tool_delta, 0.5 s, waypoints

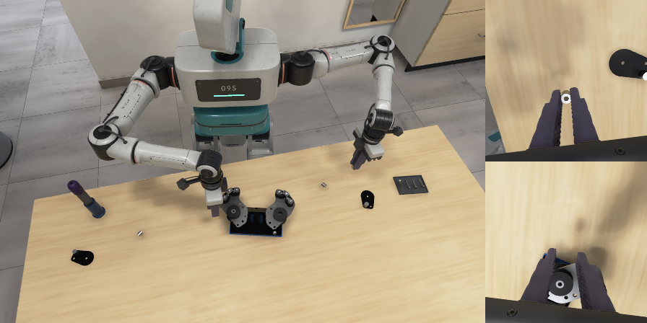R -103 986 450, -3 100 -6, -19 5 98, 31. L 424 1038 656, -3 100 -1, 24 0 -97, 14. Base. Camera 1114, -1 84 54, 100 1 0

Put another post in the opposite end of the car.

R617509509506512467511 L400538464499491495486 B500500500
